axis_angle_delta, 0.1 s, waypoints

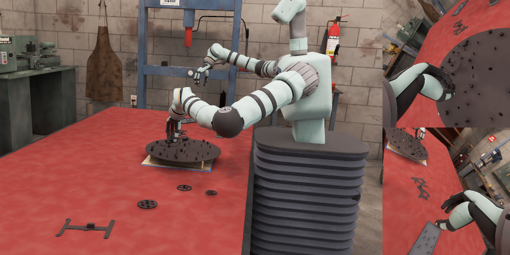R 489 -527 232, 0 0 -100, 72 70 0, 27, tips 13 20 105, 20 59 106, 5 59 105. L 509 118 93, -3 2 -100, -63 78 4, 15, tips 12 -26 104, 20 -54 105, 6 -53 105. Base. Camera 242 1485 501, 14 -96 -25, -99 -16 5

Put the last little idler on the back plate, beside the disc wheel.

right position: 0.0 0.0 0.0; rotation: -0.16 -0.03 0.99 0.4; gripper: 2.7; thumb: 0.0 0.0 0.0; index: 0.0 0.0 0.0; middle: 0.0 0.0 0.0
left position: 0.0 -2.7 0.0; rotation: -0.10 -0.10 0.99 1.2; gripper: 1.1; thumb: 0.0 -0.3 -0.1; index: 0.0 0.1 0.1; middle: 0.0 0.1 0.0
base: 0.0 -0.1 0.0
